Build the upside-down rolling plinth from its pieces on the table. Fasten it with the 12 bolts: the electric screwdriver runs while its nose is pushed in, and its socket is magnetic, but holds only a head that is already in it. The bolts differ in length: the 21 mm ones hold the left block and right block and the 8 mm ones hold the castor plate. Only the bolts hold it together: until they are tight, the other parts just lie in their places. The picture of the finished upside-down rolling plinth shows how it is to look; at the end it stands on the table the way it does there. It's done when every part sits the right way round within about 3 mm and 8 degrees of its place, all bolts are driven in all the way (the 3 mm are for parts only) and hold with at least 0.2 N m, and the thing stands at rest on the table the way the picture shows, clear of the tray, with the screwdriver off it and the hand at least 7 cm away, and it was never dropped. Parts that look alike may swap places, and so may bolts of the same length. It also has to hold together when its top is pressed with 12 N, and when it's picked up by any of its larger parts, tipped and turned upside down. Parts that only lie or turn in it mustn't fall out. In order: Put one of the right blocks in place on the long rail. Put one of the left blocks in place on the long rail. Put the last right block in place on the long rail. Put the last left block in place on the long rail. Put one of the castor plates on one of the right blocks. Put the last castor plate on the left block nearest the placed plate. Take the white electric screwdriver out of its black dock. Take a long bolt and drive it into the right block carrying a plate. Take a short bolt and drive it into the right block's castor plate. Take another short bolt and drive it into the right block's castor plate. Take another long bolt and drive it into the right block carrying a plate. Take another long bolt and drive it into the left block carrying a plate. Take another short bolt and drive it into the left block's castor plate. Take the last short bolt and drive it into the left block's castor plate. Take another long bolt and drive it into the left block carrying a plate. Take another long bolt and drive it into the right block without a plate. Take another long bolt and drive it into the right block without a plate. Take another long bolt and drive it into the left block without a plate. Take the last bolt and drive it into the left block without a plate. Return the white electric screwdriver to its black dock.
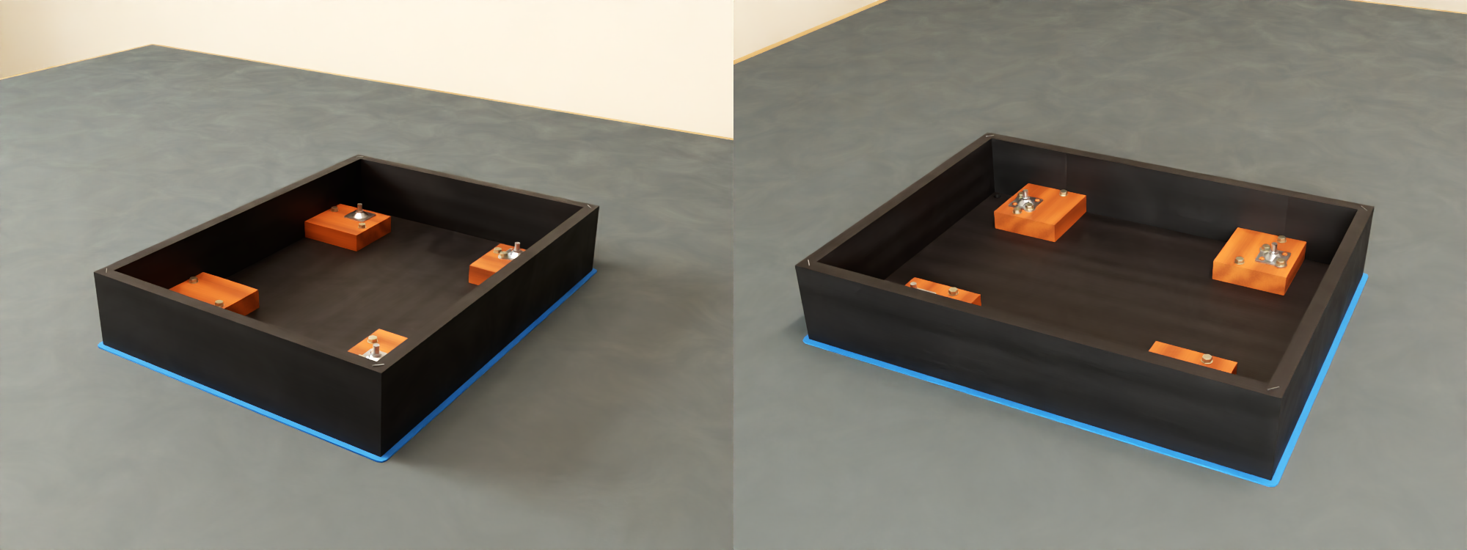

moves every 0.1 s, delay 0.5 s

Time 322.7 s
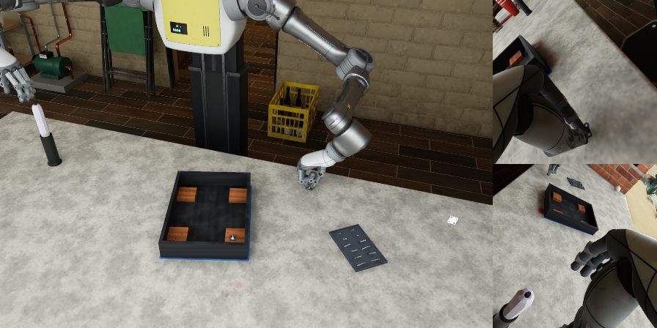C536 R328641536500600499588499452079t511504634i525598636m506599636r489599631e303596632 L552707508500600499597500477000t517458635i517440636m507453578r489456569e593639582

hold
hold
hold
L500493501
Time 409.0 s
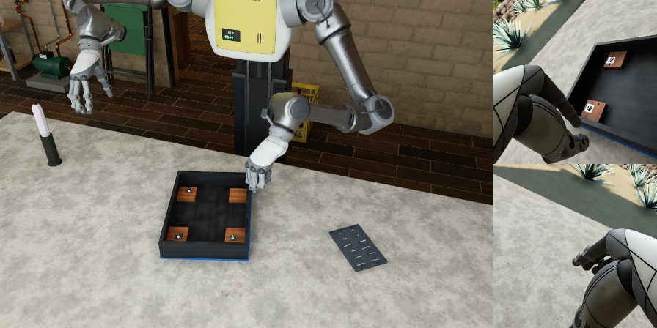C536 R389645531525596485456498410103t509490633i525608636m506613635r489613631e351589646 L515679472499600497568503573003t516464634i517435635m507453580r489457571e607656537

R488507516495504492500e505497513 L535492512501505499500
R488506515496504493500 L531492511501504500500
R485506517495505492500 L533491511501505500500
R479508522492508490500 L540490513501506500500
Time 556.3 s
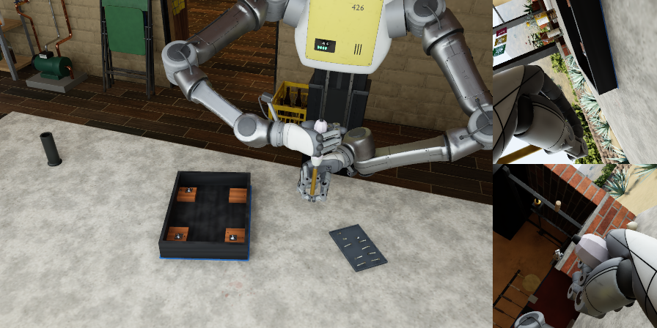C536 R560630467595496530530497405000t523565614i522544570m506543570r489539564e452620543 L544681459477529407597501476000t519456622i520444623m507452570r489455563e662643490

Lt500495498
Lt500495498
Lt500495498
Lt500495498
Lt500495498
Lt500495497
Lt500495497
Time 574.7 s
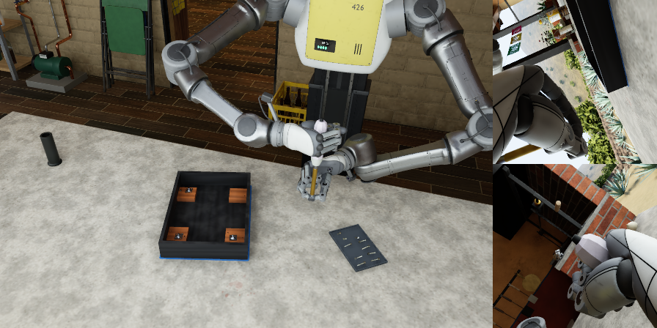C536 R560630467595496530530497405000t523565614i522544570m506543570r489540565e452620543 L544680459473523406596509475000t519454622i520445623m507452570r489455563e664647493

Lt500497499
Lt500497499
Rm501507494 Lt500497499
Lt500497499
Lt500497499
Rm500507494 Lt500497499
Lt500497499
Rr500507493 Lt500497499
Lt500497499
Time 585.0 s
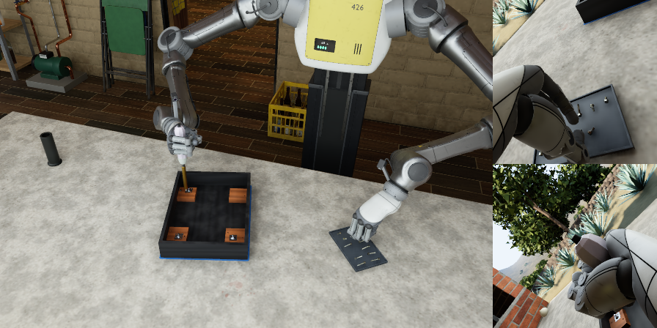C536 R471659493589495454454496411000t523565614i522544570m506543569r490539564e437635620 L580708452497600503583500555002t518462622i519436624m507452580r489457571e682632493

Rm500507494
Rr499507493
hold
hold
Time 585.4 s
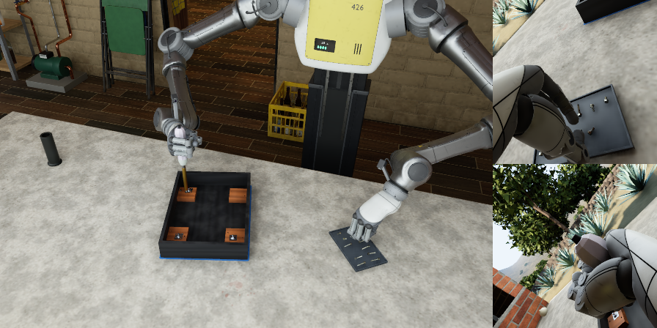C536 R470660493589495454454496411000t523565614i522544570m506544570r489540565e437636620 L580708452497600503583500555002t518462622i519436624m507452580r489457571e682632493

hold
hold
hold
hold
hold
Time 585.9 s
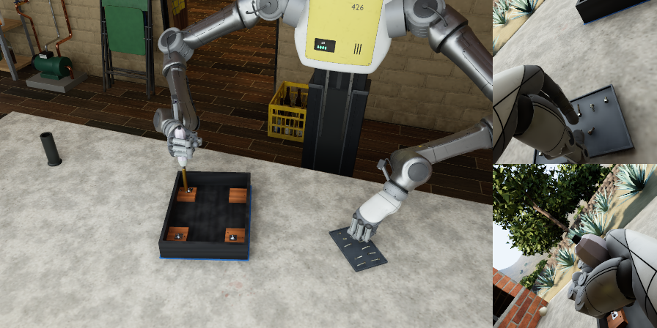C536 R470660493589495454454496411000t523565614i522544570m506544569r489540565e437636620 L580708452497600503583500555002t518462622i519436624m507452580r489457571e682632493

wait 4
Rr500507492
hold
hold
hold
Rr499507493
R501498501501500501500
hold
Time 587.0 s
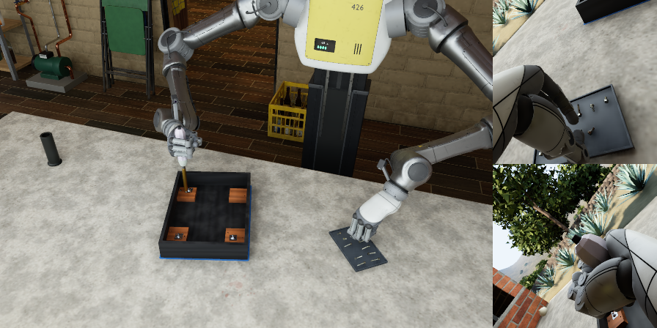C536 R470660493589495454454496411000t523565614i522544570m506543569r490540564e437636620 L580708452497600503583500555002t518462622i519436624m507452580r489457571e682632493

hold
hold
hold
hold
hold
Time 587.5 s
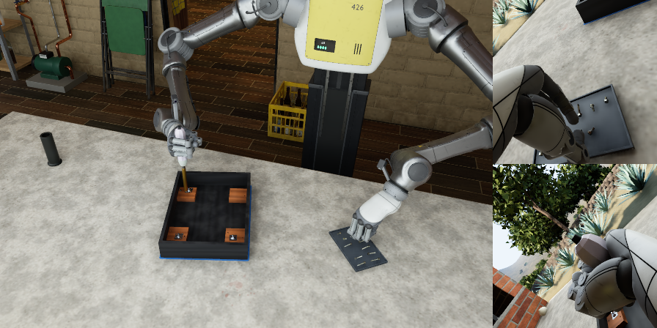C536 R470660493589496454454496411000t523565614i522544570m506543569r489540564e437636620 L580708452497600503583500555002t518462622i519436624m507452580r489457571e682632493

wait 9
R502499501
R502501501
R502502501
R503501500
R503501500
hold
hold
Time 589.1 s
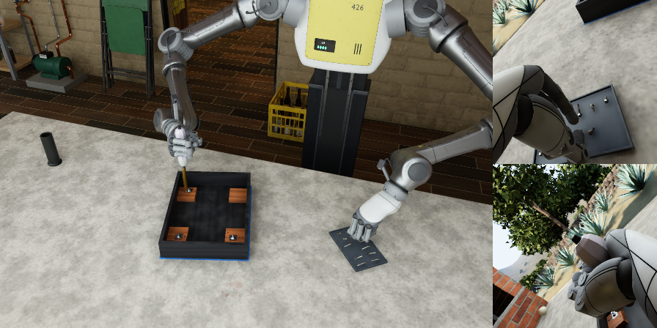C536 R471661493589496454454496411000t523565614i522544570m506543569r489540564e437636620 L580708452497600503583500555002t518462622i519436624m507452580r489457571e682632493

hold
hold
R500501501r500508494
R500502501 L500500502500498500500
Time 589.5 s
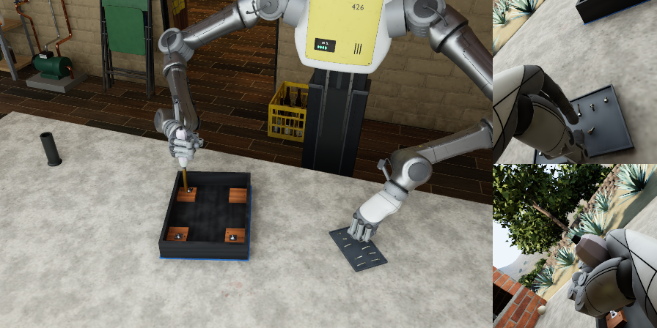C536 R471661493589497455454496411000t523565614i522544570m506543569r489540564e437636619 L580708452497600503583501555002t518462622i519436624m507452580r489457571e682632493

R501503501 L500502503500494500500
L499504505500491500500
Rr499507493 L497505507500488500500
R500502501 L497507507500488500500
L498509504500492500500
R500503501 L499508502
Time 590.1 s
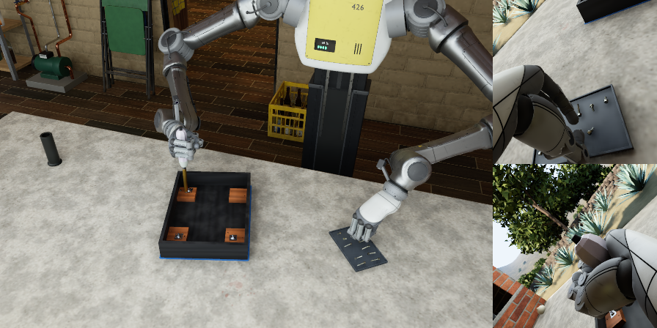C536 R471662493589497455454496411000t523565614i522544570m506543569r490540565e437636619 L580708453497600504581500559002t518462622i519436624m507452580r489457571e682634494

hold
hold
hold
hold
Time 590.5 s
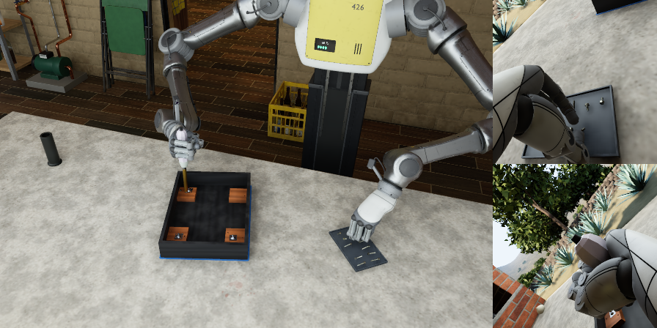C536 R471662493589498455454495411000t523565614i522544570m506543569r490540565e437636619 L579711455496600504571500570002t518462622i519436624m507452580r489457571e681642498

R500503501
L500500501
L500501501
L500502501
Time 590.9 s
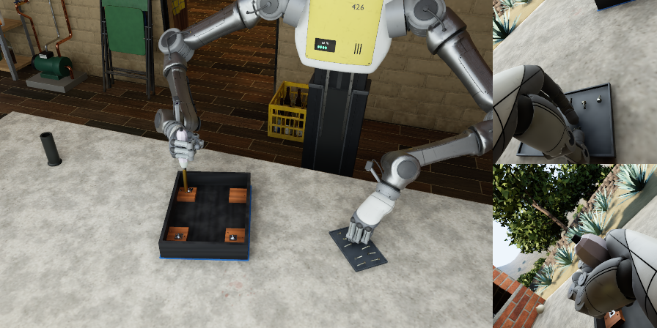C536 R471662493589498455455495411000t523565614i522544570m506543569r490540565e437637619 L579713455496600503571500571002t518462622i519436624m507452580r489457571e680643499

R500503501r499507492 L500502500t500499500i500501500
L501502501
Lt500496499i500503499m500501499r500500499
R499503501 Lt501494498i501505498m500500496r500500497
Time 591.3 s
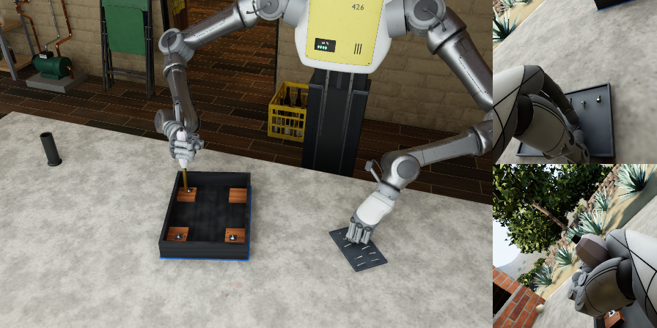C536 R472662493589498455455495411000t523565614i522544570m506543569r490540565e437637619 L579713455496600503571500571002t518462622i519436624m507452580r489457571e680643499

Li501505498
Lt500496499m500500496r500500497
L500500500t500497500i500502500m500500497r500500497
L500501500t500498500i500502500m500500497r500500497
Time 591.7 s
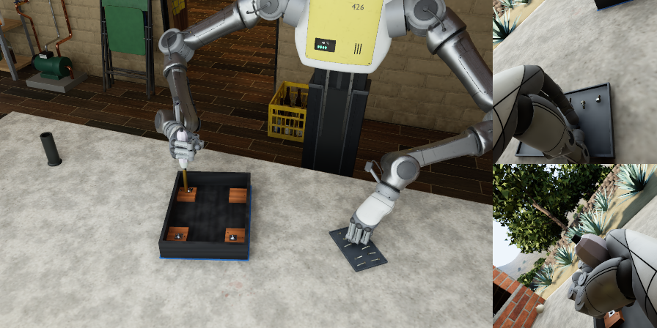C536 R472663493589498455455495411000t523565614i522544570m506543569r489540564e437637619 L579713455496600503571500571000t518461622i519438623m507453580r489456571e680643499

R500503501r499507493 Lt500499500m500500497r500500497
Lt500497500i500502500m500500497r500499497
Lm500500497r500499497
Lt500497499m500500497r500499497
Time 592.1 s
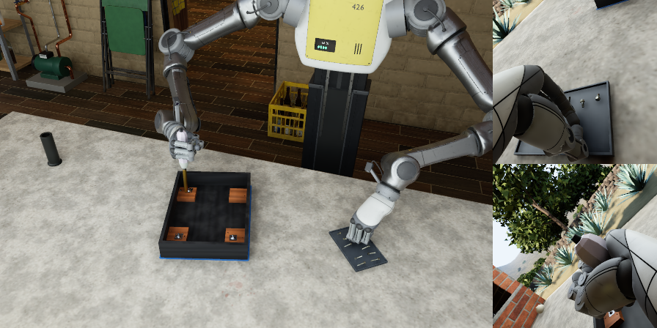C536 R471663493589498455455495411000t523565614i522544570m506543569r489540564e437637619 L579714455496600503571500571000t519456621i520442621m507453575r489456567e680644499

Lt500496499i500503499m500500497r500499498
Lt500496499m500499498r500499498
Lt500496499r500499499
Rm500506494 Lt500496499m500499499r500499499e496526519
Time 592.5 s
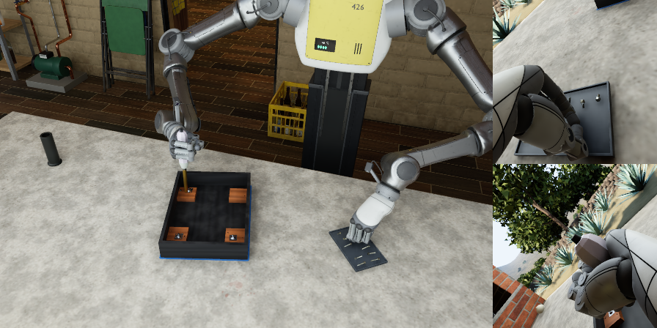C536 R472663493589498455455495411000t523565614i522544570m506543569r489540564e437637619 L579713455496600503571500571000t519456621i520443622m507453571r489456563e680643499

L501500501t500497499
L501494502t500497499
R500503501 L501487500t500497499
Rm500507494 L500482500i500502500m500500501r500500501
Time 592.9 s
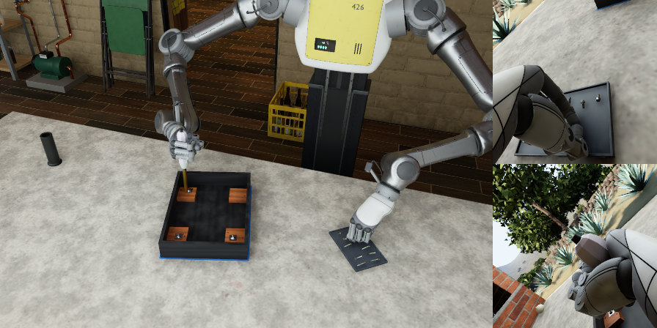C536 R472663493589498455455495411000t523565614i522544570m506543569r489540564e437637619 L579713455496600503571500571000t519456621i520443622m507452568r489454561e680643499

R500503501i500507493 L500483500t500498499m500501502r500500502
L500489500t500498499
Lt500497499r500501501
Lt500497499m500500501
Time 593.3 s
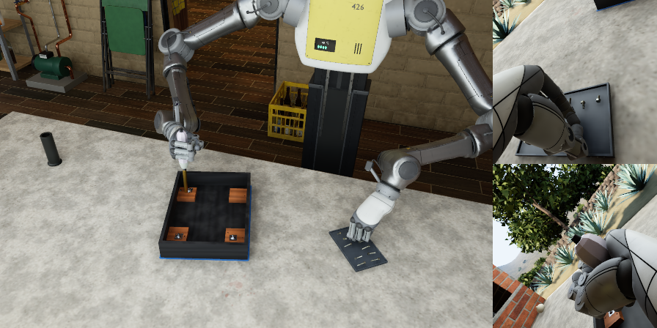C536 R471663493589498455455496411000t523565614i522544570m506543569r489539564e437637619 L579711455496600503571500571000t519455621i520443622m507451568r489454560e680649503

Rm500507495 Li500502499
Lt500496499
Lt500496499
Lt500497499i501503499
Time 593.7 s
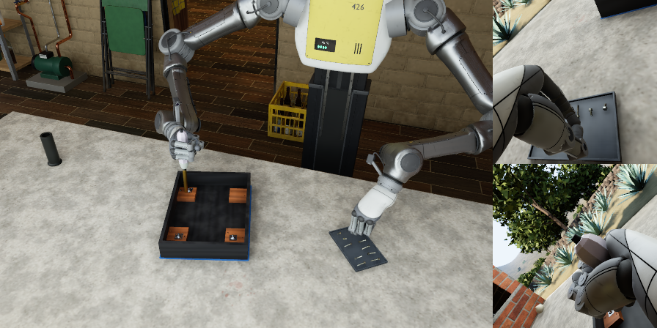C536 R472663493589498455455495411000t523565614i522544570m506543569r489539564e437637619 L579706455496600503571500571000t519456622i520443623m507452569r489454562e681647502

Lt500497499
Lt500497499
Ri501507493 Lt500497498
Lt500497498
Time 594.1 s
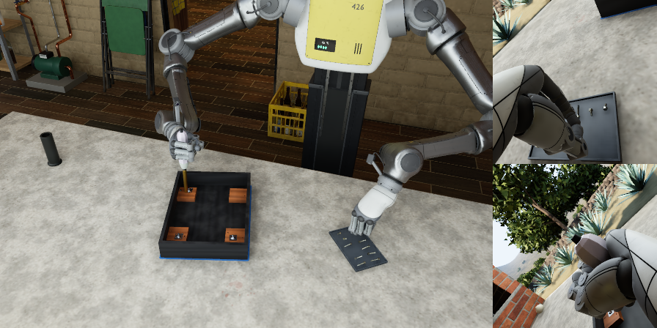C536 R472663493589498455454495411000t523565614i522544570m506543569r489539564e437637619 L579707455496600503571500571000t519455622i520443623m507452570r489455562e681647502

Lt500497498
Lt500496499
Lt500496499
Lt500496499
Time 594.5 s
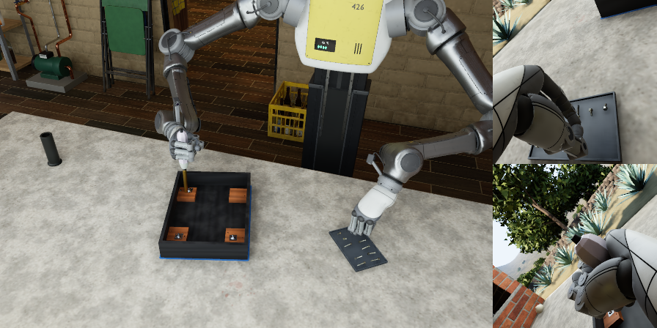C536 R472663493589498455454495411000t523565614i522544570m506543569r489540564e437637619 L579707455496600503571500571000t519455622i520443623m507452570r489455562e681647502

Lt500497498
Rr500508494 Lt500497498
Lt500497498
Rm499507495 Lt500496499
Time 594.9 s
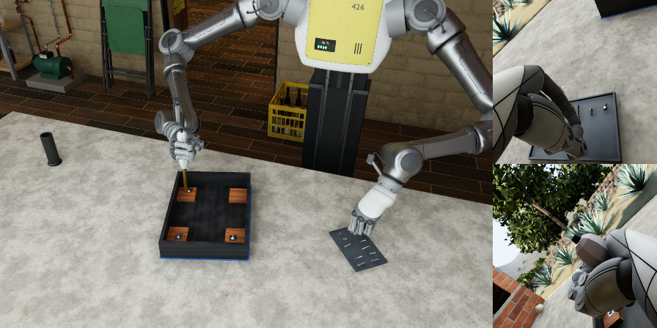C536 R472663493589498455455495411000t523565614i522544570m506543569r489540564e437637619 L579707455496600503571500571000t519455622i520443623m507452570r489455562e681647502

Lt500496499
Rr499507493 Lt500496499
Lt500497498
Lt500497498
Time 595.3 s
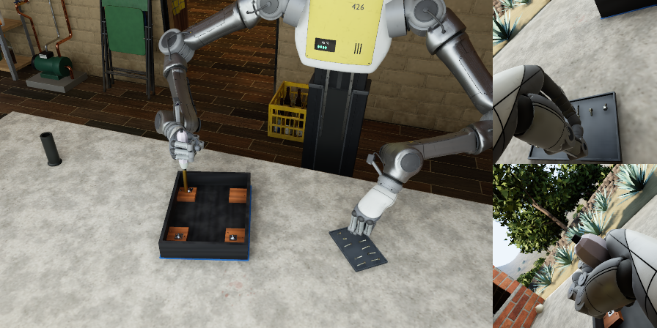C536 R472663493589498455454495411000t523565614i522544570m506543569r490540565e437637619 L579707455496600503571500571000t519456622i520444623m507452570r489455562e681647502

hold
Rm500507494r499507493
hold
hold
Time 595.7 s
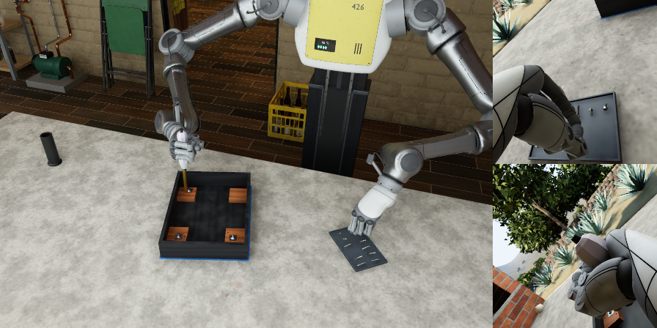C536 R472663493589498455455496411000t523565614i522544570m506544570r490540565e437637619 L579707455496600503571500571000t519455622i520443623m507452570r489455562e681647502

Ri501506493
hold
hold
Rr499507492
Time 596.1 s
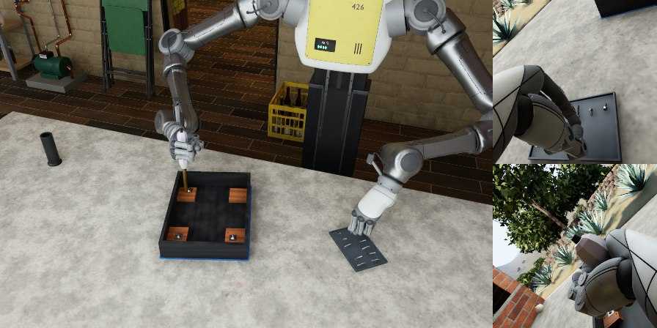C536 R472663493589498455455496411000t523565614i522544570m506543570r489540565e437637619 L579707455496600503571500571000t519456622i520444623m507452570r489455562e681647502

hold
hold
hold
hold
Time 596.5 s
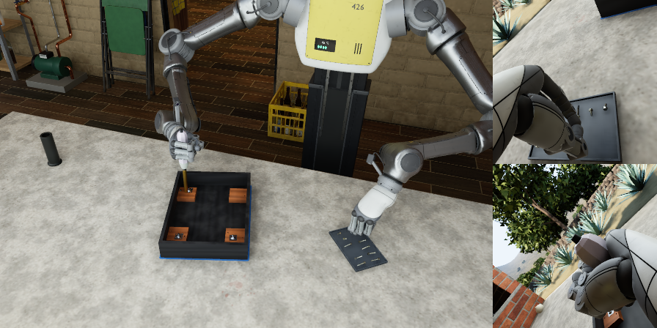C536 R472663493589498455454496411000t523565614i522544570m506543569r489540565e437637619 L579707455496600503571500571000t519456622i520444623m507452570r489455562e681647502

hold
Rm500507494
hold
hold
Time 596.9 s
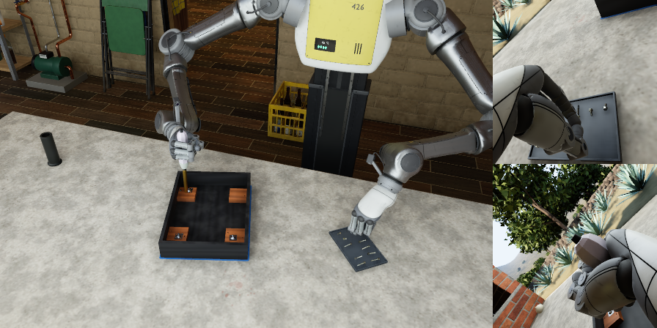C536 R472663493589498455454495411000t523565614i522544570m506543569r489540564e437637619 L579707455496600503571500571000t519456622i520444623m507452570r489455562e681647502

hold
hold
hold
hold
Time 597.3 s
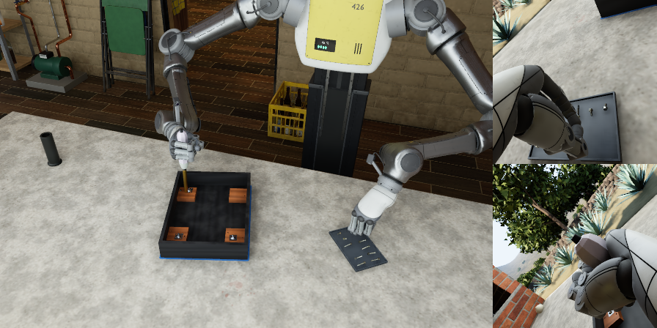C536 R472663493589498455454495411000t523565614i522544570m506543569r489540564e437637619 L579707455496600503571500571000t519456622i520444623m507452570r489455562e681647502

Ri500506493
hold
R499499502 L500496501499504500500i500503498
R497493502 L500490501499511500500
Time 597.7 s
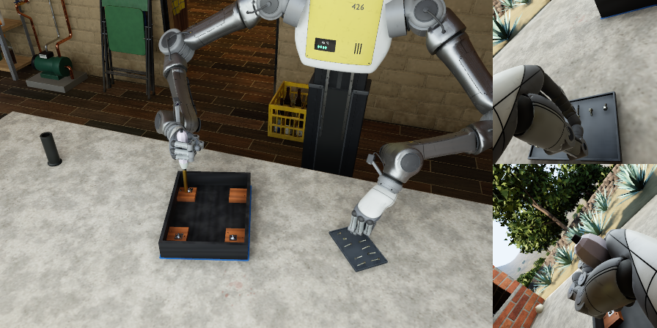C536 R472663493589498455454495411000t523565614i522544570m506543569r489540564e437637619 L579707455496600503571500571000t519456622i520444623m507452570r489455562e681647502

R497482502 L495486502495516497500
R500468502 L487486506489518492500
R512461499500497500500 L481489510482517489500
R527466495500493500500 L477493512478514489500
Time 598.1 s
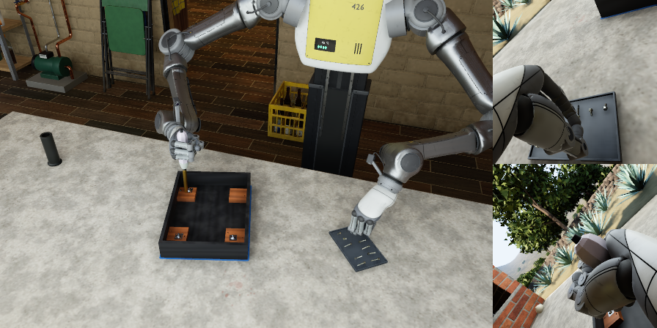C536 R471663493589498455454496411000t523565614i522544570m506543569r489540564e437637619 L579706455497600503572500569000t519456622i520444623m507452570r489455562e681646502

R540474489500490500500 L475496512476512490500
R547483486500488500500 L476497511475512490500e473516498
R551487484500487501500 L477498512474512491500
R550488483500487501500 L478498512474512493500
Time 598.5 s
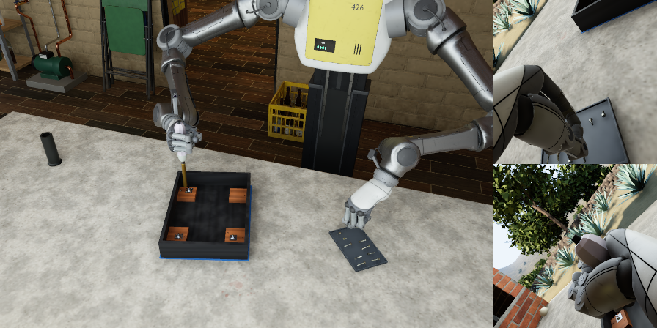C536 R472652493590496456456496410000t523565614i522544570m506543569r489540564e435632621 L574701456506599487587501549000t519456622i520444623m507452570r489455562e678641496

R551488483500487501500 L478499513474512494500
R553488483500487502500 L478499512473512495500e480516505
R554488483500487502500r500508493 L478499512473512496500
R552488483501487502500i501506493 L479500510473512498500
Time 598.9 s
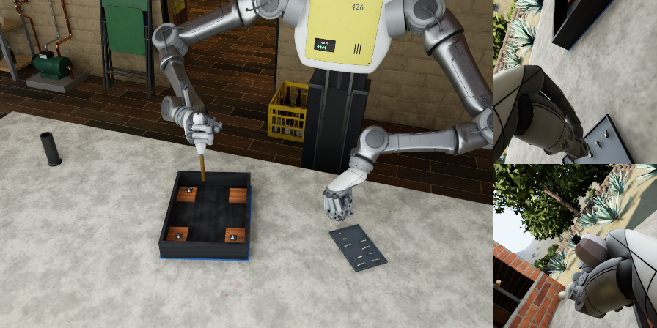C536 R491644488596495471471497404000t523565614i522544570m506543569r489540564e433630609 L564699459514586451595503532000t519455622i520444623m507452570r489455562e668649496

R552488483500487502500 L480500507473512499500
R553487483500487502500 L481500503474512500500e488505502
R553488484500487502500 L486500496481509500500t500497499
R553488485500487502500m500507495 L493500486491505500500
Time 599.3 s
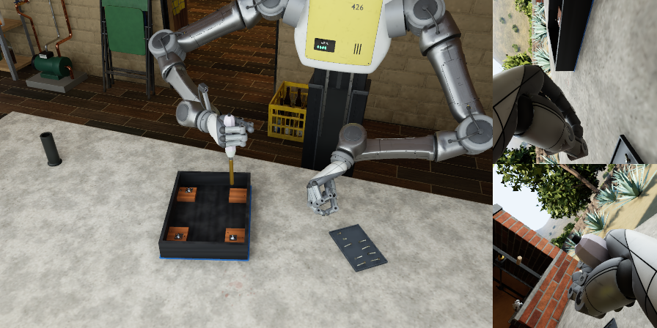C536 R510640482599495487487496401000t523565614i522544570m506543569r489540564e434630595 L555697462510563423599504516000t519455622i520444623m507452570r489455562e661654498

R551489485500488502500 L499500486
R550489484500488502500 L501499493
R543491486500490502500
R532492491500493502500
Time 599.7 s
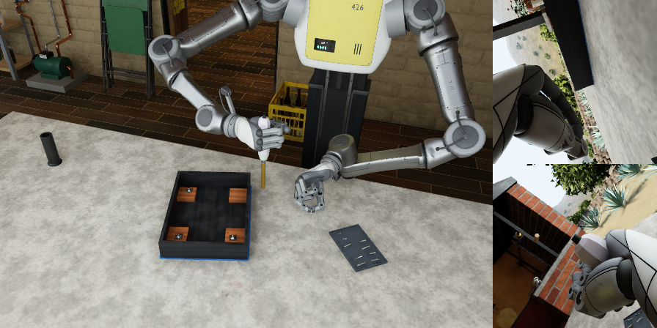C536 R534635475599495509509497400000t523565614i522544570m506543569r490540564e439626568 L545695463496527404600504497000t519455622i520444622m507452570r489455562e654659500

R519494495499496501500
R507497499499498501500
R501499501
hold
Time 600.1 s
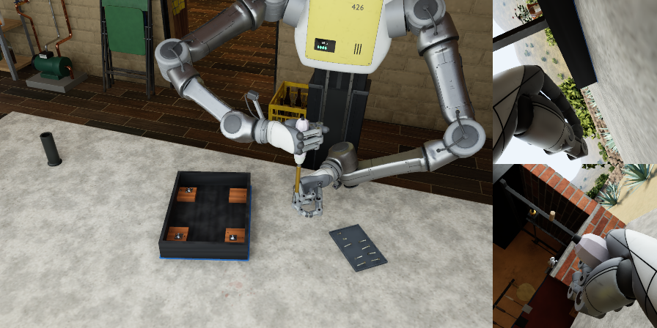C536 R554631469596495527527497404000t523565614i522544570m506543569r490540564e449621548 L544695459494525403600504495000t519455622i520444622m507452570r489455562e654658499

hold
hold
Rr499507494
hold
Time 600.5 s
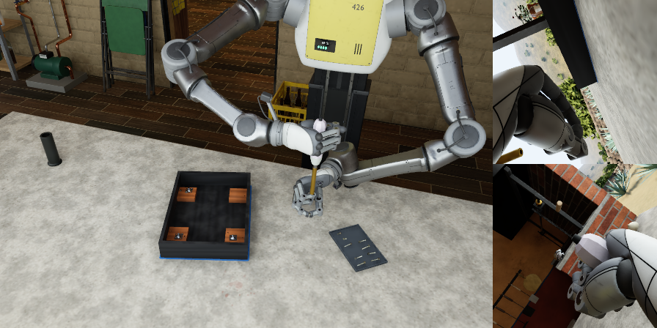C536 R559630467595496531531497405000t523565614i522544570m506543569r490540564e452619543 L544695459494526404600504495000t519455622i520444622m507452570r489455562e654658499

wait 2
Lt500497499
Rr499507493 Lt500497499
Lt500497499
Rm500507494 Lt500497499
Lt500497499
Lt500497499
Lt500497499
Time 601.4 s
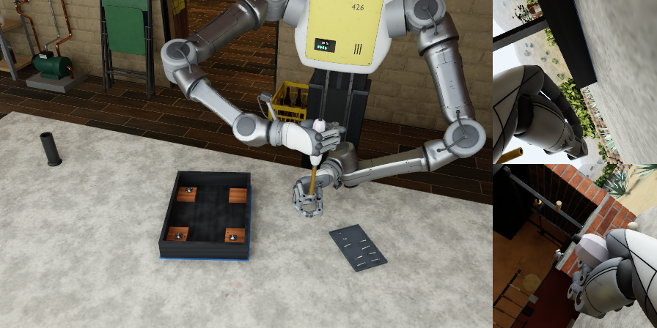C536 R559630467595496531530497405000t523565614i522544570m506543569r489540564e452619543 L544695459494526404600504495000t519455622i520444622m507452570r489455562e654658499

Lt500497499
Lt500497499
Lt500497499
Lt500497499
Lt500497499
Lt500497499
Lt500497499
Lt500497499
Lt500497499
Lt500497499
Lt500497499
Lt500497499
Lt500497499
Rr500507493 Lt500497499
Lt500497499
Lt500497499
Lt500497499
Lt500497499
Lt500497499
Lt500498499
Lt500498499
Lt500497499
Lt500497499
Lt500497499
Lt500497499i501504498
Lt500497499
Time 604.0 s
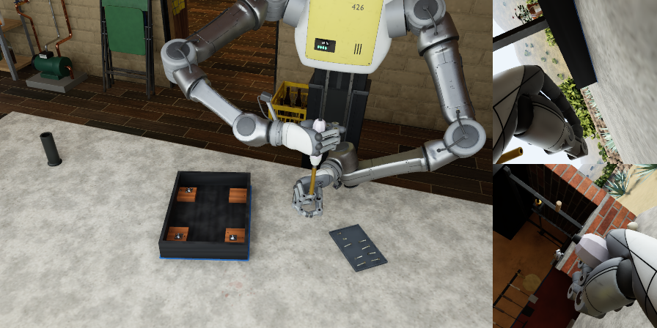C536 R559630467595496531530497405000t523565614i522544570m506543569r490540564e452619543 L544695459494526404600504495000t519455622i520444623m507452570r489455562e654658499

Lt500497499
Rr499507492 Lt499497499
Lt499497499
Lt499497499
Rr499507493 Lt499497499
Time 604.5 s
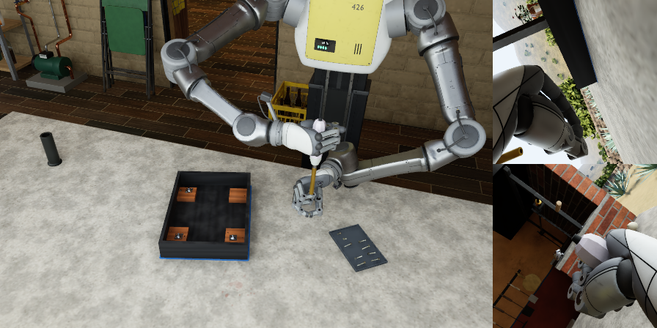C536 R559630467595496531530497405000t523565614i522544570m506543569r490540564e452619543 L544695459494526404600504495000t519455622i520444623m507452570r489455562e654658499

Lt499497499
Lt499497499
Lt499497499
Lt499498499
hold
